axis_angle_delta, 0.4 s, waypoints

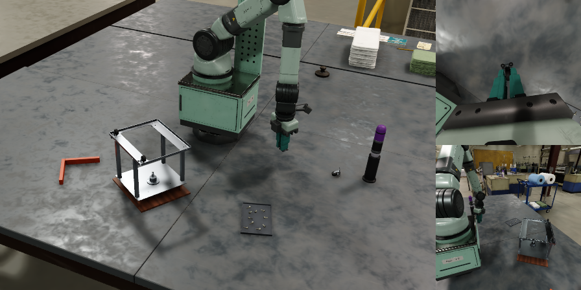R 119 301 91, -12 0 -99, 55 83 -6, 12. Camera 1627 648 1026, -79 -31 -53, -39 92 4

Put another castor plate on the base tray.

position: 6.8 -5.3 4.2; rotation: 0.27 0.26 0.93 20.1; gripper: 0.0
